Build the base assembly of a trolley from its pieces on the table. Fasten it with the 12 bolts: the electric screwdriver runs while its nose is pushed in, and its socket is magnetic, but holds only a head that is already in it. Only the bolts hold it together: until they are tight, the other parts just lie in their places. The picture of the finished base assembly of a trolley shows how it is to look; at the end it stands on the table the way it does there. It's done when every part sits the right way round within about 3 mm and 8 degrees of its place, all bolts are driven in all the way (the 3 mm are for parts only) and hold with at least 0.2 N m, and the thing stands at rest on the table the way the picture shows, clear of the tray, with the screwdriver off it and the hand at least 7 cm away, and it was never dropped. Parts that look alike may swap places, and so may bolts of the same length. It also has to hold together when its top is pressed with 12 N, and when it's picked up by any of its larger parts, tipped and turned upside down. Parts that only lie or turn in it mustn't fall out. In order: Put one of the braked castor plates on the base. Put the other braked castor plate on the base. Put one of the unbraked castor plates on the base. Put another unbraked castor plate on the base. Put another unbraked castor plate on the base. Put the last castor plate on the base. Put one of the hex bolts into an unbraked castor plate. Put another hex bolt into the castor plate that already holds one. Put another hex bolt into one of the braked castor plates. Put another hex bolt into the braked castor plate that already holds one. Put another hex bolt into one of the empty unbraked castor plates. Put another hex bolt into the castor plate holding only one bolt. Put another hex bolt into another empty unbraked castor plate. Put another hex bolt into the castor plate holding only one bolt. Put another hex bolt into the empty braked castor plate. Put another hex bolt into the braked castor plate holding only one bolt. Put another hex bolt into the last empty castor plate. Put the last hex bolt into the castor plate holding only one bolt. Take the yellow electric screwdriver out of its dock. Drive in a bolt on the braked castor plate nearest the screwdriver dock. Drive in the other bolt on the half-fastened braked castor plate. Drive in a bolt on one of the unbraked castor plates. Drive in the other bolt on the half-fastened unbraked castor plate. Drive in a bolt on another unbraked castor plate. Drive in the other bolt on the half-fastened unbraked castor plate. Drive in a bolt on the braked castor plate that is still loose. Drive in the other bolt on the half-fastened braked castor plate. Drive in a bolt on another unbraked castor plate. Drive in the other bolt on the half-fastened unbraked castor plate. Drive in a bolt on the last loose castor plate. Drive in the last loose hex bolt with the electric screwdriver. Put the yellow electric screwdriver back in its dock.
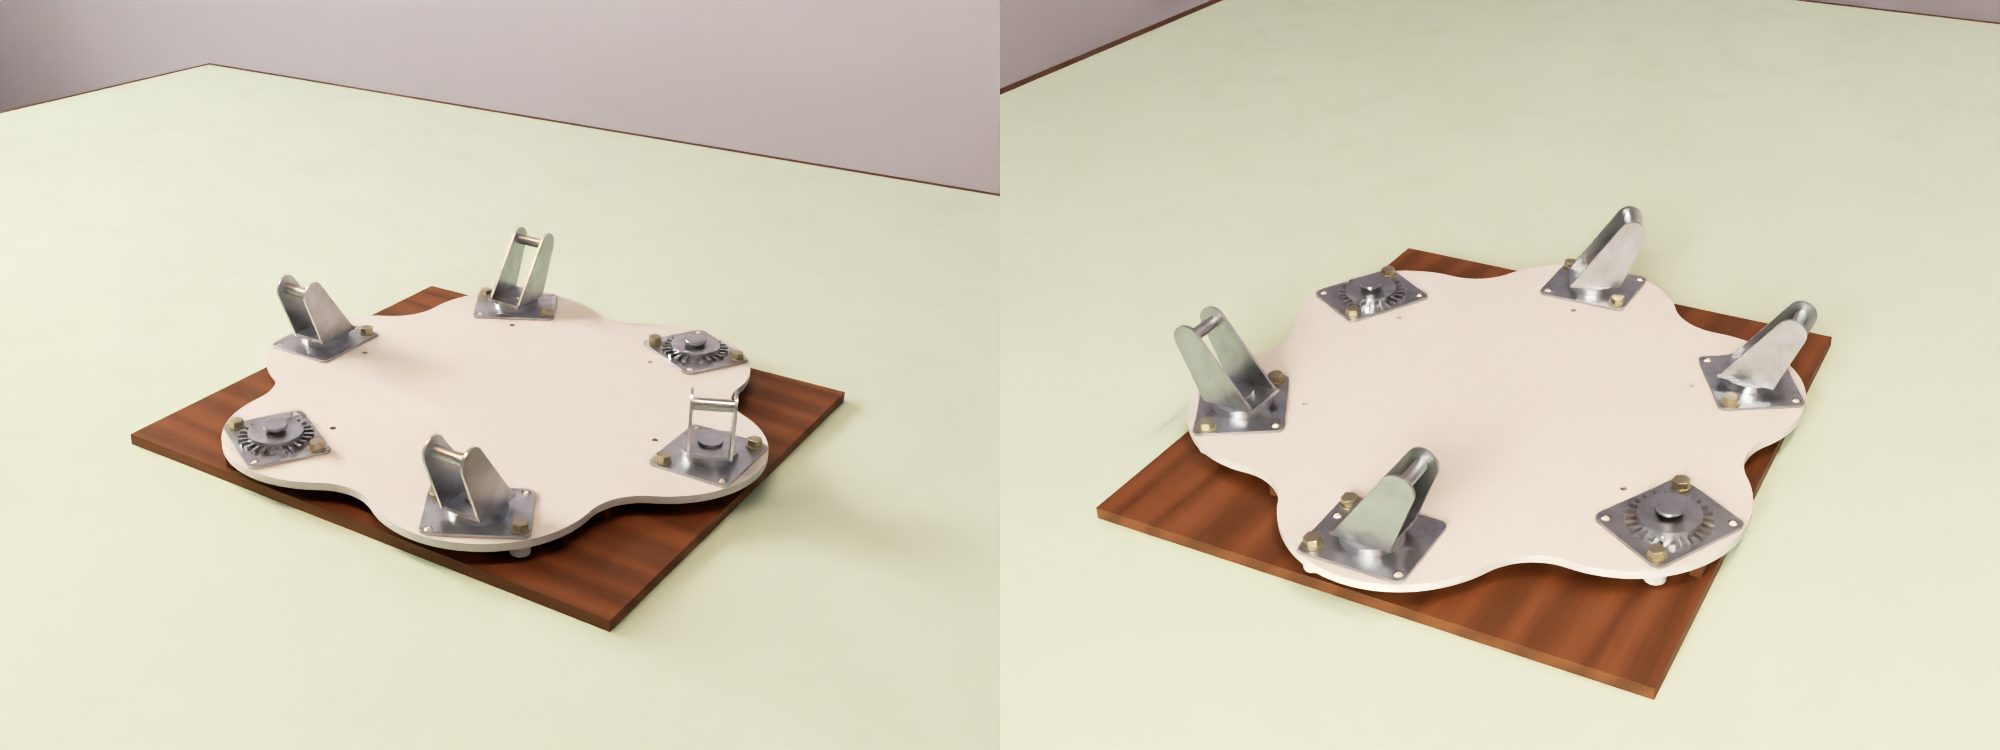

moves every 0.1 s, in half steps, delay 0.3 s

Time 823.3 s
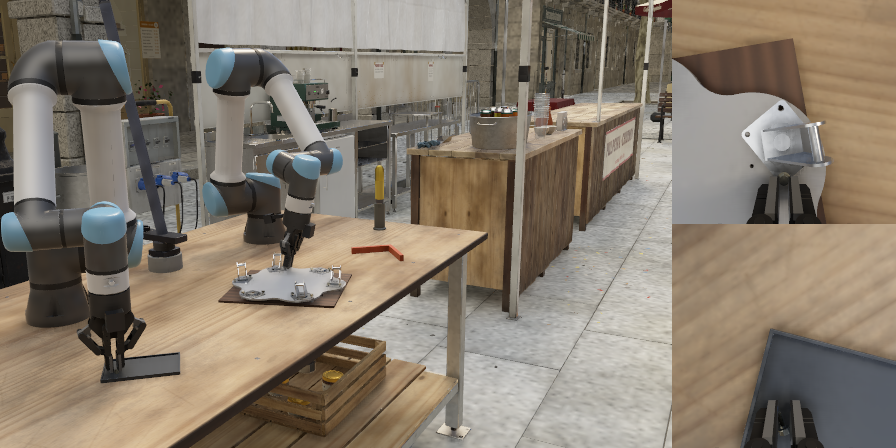C512 R392635558496600507589500546009 L467630712479597508535500594006

R500500500500500500503
hold
hold
hold
